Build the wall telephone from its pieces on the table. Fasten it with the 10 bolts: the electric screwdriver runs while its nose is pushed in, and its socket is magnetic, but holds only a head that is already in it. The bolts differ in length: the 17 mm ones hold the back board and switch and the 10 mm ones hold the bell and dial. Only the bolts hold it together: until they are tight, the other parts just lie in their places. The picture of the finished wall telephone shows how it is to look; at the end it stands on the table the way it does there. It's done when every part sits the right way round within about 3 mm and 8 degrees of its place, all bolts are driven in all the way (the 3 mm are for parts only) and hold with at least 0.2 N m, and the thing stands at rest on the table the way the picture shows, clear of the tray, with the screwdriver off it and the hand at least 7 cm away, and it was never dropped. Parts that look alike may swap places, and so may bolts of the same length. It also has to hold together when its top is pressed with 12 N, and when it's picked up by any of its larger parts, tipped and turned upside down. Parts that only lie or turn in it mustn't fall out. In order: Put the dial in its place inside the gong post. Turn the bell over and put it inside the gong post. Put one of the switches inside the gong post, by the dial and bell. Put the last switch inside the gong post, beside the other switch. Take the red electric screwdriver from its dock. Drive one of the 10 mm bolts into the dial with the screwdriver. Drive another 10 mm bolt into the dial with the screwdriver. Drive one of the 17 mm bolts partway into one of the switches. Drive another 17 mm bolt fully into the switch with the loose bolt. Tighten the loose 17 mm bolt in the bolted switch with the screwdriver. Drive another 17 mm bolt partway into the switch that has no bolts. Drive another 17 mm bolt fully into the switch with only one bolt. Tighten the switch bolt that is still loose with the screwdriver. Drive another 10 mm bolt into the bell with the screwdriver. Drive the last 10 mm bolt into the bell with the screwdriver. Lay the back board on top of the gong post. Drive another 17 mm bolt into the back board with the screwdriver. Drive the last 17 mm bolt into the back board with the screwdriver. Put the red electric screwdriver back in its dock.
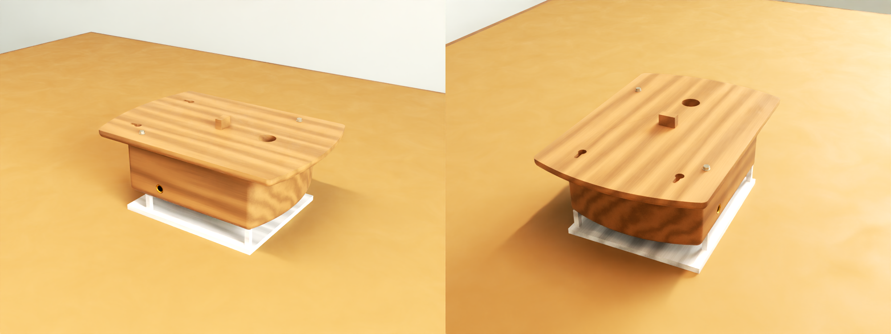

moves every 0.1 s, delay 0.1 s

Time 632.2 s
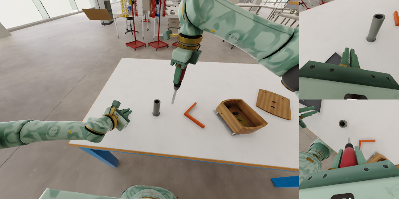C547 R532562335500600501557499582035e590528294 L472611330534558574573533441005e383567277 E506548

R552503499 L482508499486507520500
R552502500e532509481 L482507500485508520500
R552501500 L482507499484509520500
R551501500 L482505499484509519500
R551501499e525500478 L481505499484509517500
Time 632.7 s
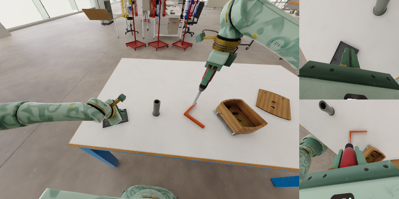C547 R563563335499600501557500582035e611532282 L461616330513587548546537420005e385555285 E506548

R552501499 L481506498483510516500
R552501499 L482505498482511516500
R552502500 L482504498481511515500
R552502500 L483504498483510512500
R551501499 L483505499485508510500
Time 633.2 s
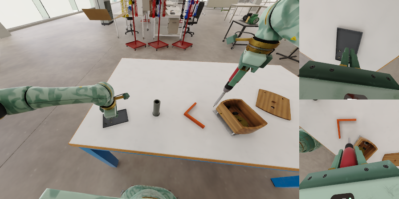C547 R589565335499600501557500582035e620534273 L452619329494598519521520404005e389550291 E506548

R550501498 L482507499488506508500
R551501499 L481508500490505506500
R548501500 L482510501494503504500
R543501500 L484510502
R534500499 L487508501
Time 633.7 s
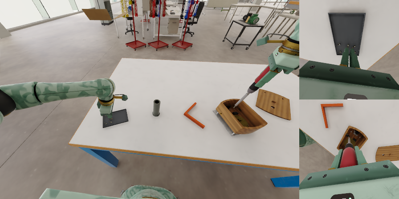C547 R617566335499600501557500582035e625536267 L442623329483598499509501400005e392550293 E506548

R524499499 L491506501500500500500
R514499500 L495503501
R507499501 L497501500
R502499500500501500500
L499500499
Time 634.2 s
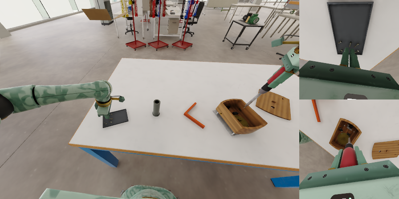C547 R630567336499600501557500582035e625537267 L438626330482598499509500400005e390551291 E506548

hold
hold
hold
hold
hold
hold
hold
hold
R500498499
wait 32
R500499500e499504501
R500507500 Le501497500
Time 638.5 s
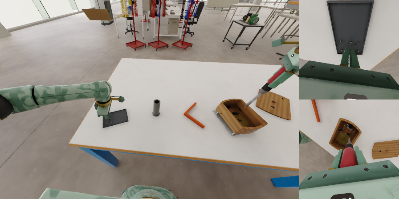C547 R630567336499600501558500581035e625537267 L438626329482598499509500400005e390552291 E506548

R499516501
R500518500
R500519499
R500514499
R500510499
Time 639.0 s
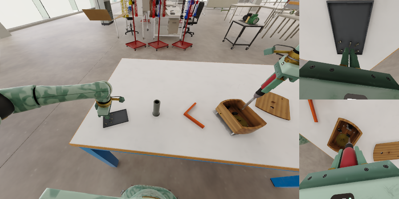C547 R630577336499600501558500581035e626543266 L438627330482598499509500400005e390551291 E506548

R499505499
R499502499
R500500499
hold
hold
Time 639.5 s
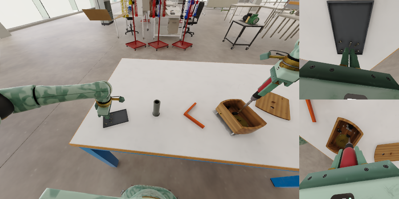C547 R630580336499600501558500581035e626544266 L438627330482598499509500400005e390551291 E506548

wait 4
R499499499
R499500499
hold
R500500500
hold
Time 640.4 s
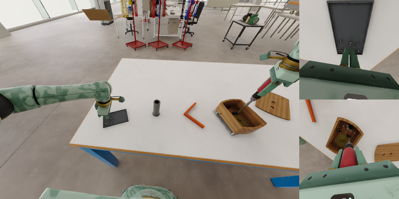C547 R630580336499600501558500581035e626545266 L438627330482598499509500400005e390551291 E506548

R499500499
R499500499
R500500499
hold
hold
hold
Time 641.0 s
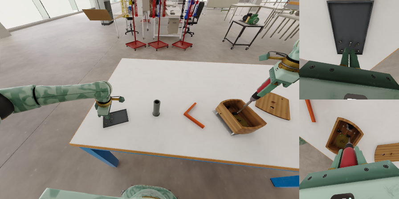C547 R630581336499600501558500581035e626545266 L438627330482598499509500400005e390551292 E506548

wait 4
R500499499
R500497499
hold
hold
R500498499
R500499499
R500500499
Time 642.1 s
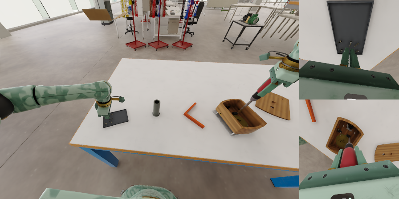C547 R630581336499600501558500581035e626545266 L438627330482598499509500400005e390551292 E506548

R500500500
R500500500
hold
hold
hold
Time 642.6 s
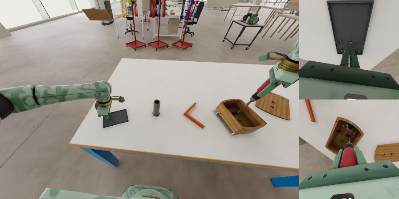C547 R630581336499600501558500582035e626545266 L438627330482598499509500400005e390551291 E506548

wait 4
R500499499
R500500499
R499500499
R499500499
R500500499
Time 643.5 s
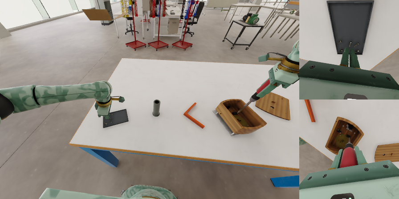C547 R630582336499600501558500581035e626545265 L438627330482598499509500400005e390551291 E506548

hold
hold
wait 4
R499499500
R499500500
R500502499
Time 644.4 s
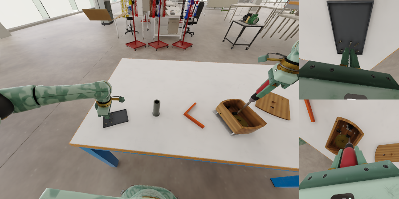C547 R630583336499600501558500581035e626546265 L438627330482598499509500400005e390551291 E506548

R500502499
R500502499
R499503499
R500504499
R500504500
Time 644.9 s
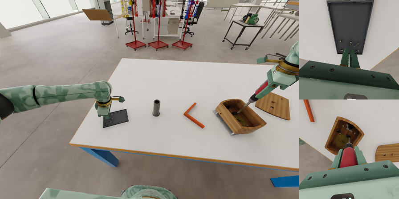C547 R630584336500600501558499581035e626546265 L438627330482598499509500400005e390551292 E506548

hold
R500503500
hold
hold
hold
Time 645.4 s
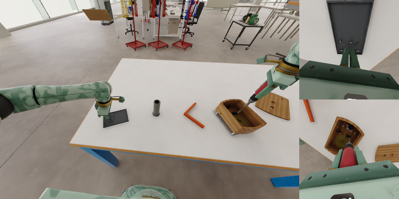C547 R630584336499600501558500581035e626547265 L438627330482598499509500400005e390552292 E506548

hold
hold
hold
hold
hold
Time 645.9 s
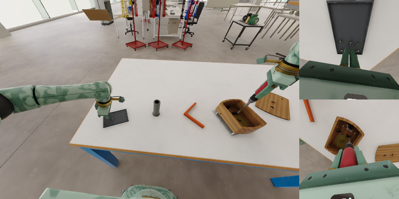C547 R630584336499600501558500581035e626547265 L438627330482598499509500400005e390551292 E506548

hold
hold
hold
hold
hold
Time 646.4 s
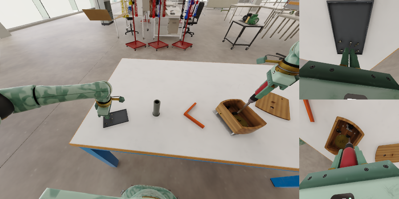C547 R630584336499600501558500581035e626547265 L438627330482598499509500400005e390551292 E506548

hold
hold
hold
hold
hold
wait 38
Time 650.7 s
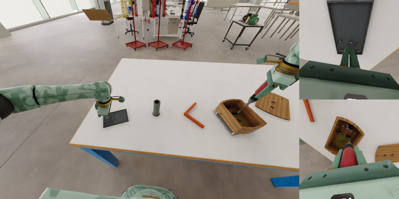C547 R630584336499600501558500581035e626547265 L438627330482598499509500400005e390551292 E506548

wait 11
L500500500500500500519
L501500500502490499500
L502501500504476498500
L502502500505469497500
L503502500505467496500
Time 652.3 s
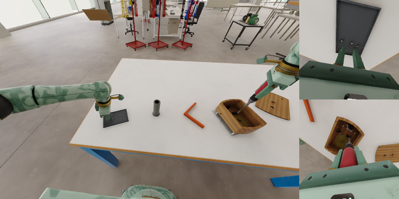C547 R630584336499600501558500581035e626547265 L438627330485599499538505408024e390552291 E506548

L503501500505467496500
L503501500504467497500
L502502500503467497500
L502502500503467497500
L502502500503466496500
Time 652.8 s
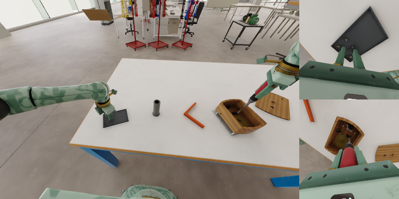C547 R630584336499600501558500581035e626547265 L440628330491600499582507444024e388552290 E506548

L503501500502467496500e497497498
L503501500501469497500
R500503500 L502501500501471497500
L501502499501478498500
L501501499501486499500
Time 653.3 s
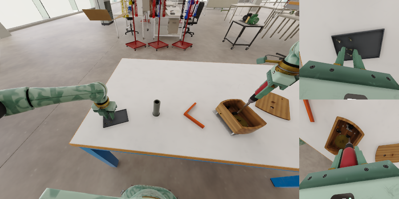C547 R630584336499600501558500581035e626547265 L441629330498600500600502499024e387551289 E506548

L501500500500493499500
hold
hold
hold
hold
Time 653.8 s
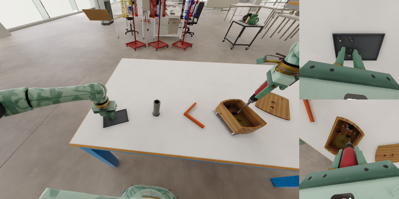C547 R630584336499600501558500581035e626547266 L441630330499600500600501509024e387551289 E506548

hold
hold
L500502500
L499504500
L500505500
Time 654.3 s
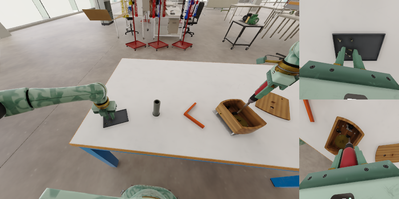C547 R630584336499600501558500581035e626547266 L441630331499600500600501509024e387551289 E506548

L500504500
L500504499
L500503499
L500502500
hold
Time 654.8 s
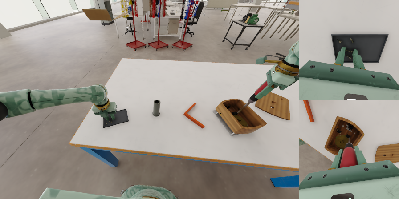C547 R630584336499600501558500581035e626547266 L441633330499600500600501509024e387553289 E506548

hold
L501499500500500500497
L500500500500500500496
L500500500500500500497
hold
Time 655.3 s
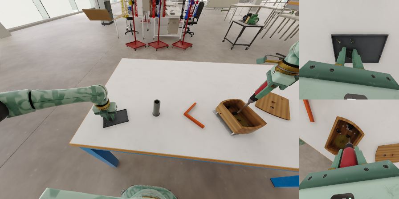C547 R630584336499600501558500581035e626547266 L441633331499600500600501508020e387553289 E506548

hold
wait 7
L500499501
L501499503
L501499504
hold
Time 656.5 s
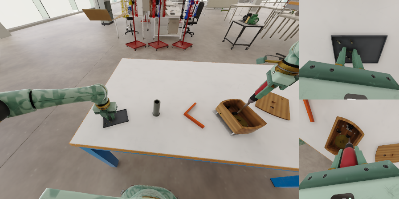C547 R630584336499600501558500581035e626547266 L441633331499600499600501509020e388553289 E506548

hold
L500500500500500500506
hold
hold
hold
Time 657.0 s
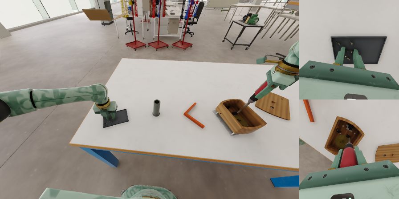C547 R630584336499600501558500581035e626547266 L441633332499600499600501509026e388553289 E506548

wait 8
L500499500500500500497
L500494500500497500496
L500488500500492500497
L500489500500482500500
L499495501500471500497
L499499500500466500500
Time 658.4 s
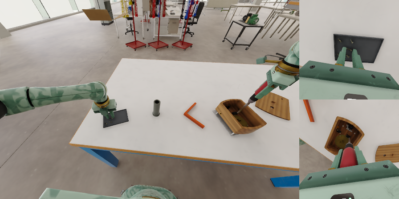C547 R630584336499600501558500581035e626547266 L441629332500600500596500529017e387551289 E506548

L499500500500465500497e500495502
L499499500500465500500
L500499500500465500500
L500499500500465500500
L499499499500465500500
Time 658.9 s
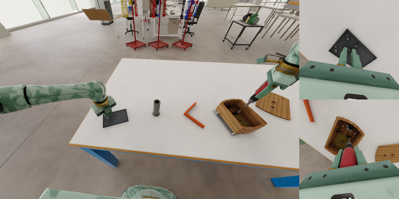C547 R630584336499600501558500581035e626546265 L440628332500600500562500578014e387549289 E506548

L499499500500465500500
L499499500499465500503
L500499500499465500500
L500499500500465501497
L499499500500465501500e501494502
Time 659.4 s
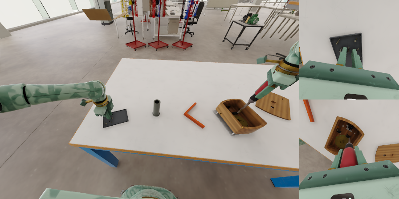C547 R630584336499600501558500581035e626547265 L440628332500600499499501600017e387548289 E506548

L499499500500465500500
L499499500500465500500
L499499500500465500500
L500499500500465500500
L500500500500464500500
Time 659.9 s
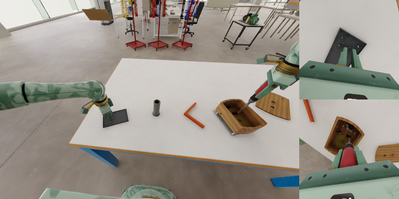C547 R630584336499600501558500581035e626547265 L439628332500600500432500573014e387545290 E506548

L499500500500464500503
L499499500500465500500
L499499500500465500497
L500499500500465500500e501494501
L500499500500465500500
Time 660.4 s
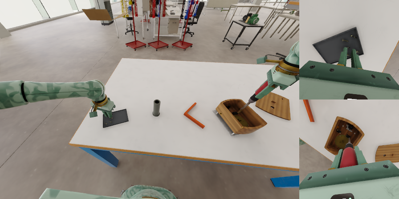C547 R630584336499600501558500581035e626546265 L439627332500600500402500520012e387545290 E506548

L499499500500465500500
L499499500500465500500
L499499499500465500500
L500499499500465500500
L499499500500465500500
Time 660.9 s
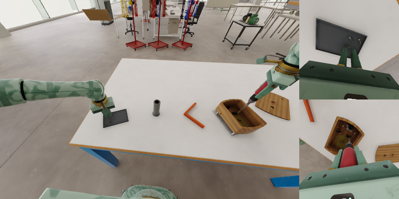C547 R630584336499600501558500581035e626547265 L438628332500600500411500455012e387543291 E506548

L499499500500465500500
L499499500500465500500
L499499500500466500500e501494502
L500499500500469500500
L500499500500478500500
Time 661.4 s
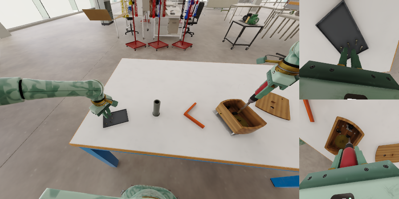C547 R630584336499600501558500581035e626547265 L438627332500600500459500409012e388540291 E506548

L500499500500487500500
hold
hold
L500500500500500500500
hold
hold
